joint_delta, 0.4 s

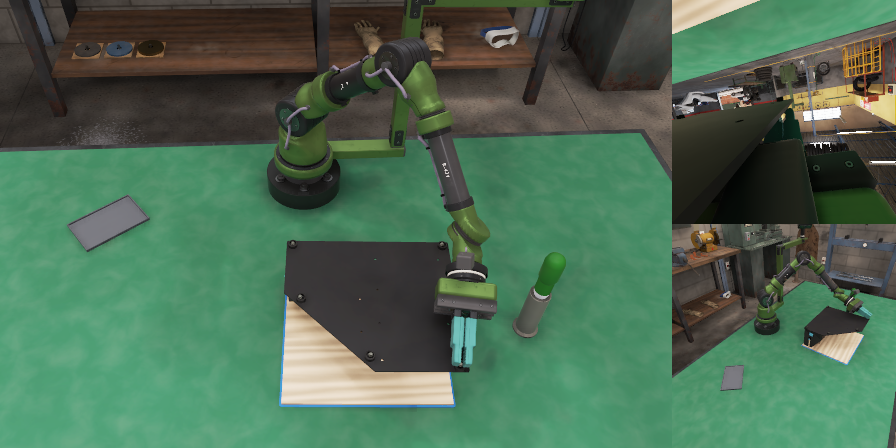R joints -49 42 -16 97 -116 48 -51, 564 230 151, 93 -19 -32, 21 98 0, 6. Camera 1041 -29 1005, -67 7 -74, 8 100 3

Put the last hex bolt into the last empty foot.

R502502499500496498505494
